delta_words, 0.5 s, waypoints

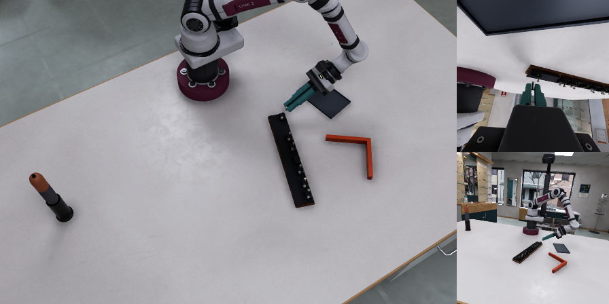R 173 1126 827, -74 58 -35, 45 4 -89, 6. Camera 1184, -1 86 51, 100 1 0

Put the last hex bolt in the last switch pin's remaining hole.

R left 7 down 11 away 1 tipnear 6 ccw 2 tipleft 3 close 1
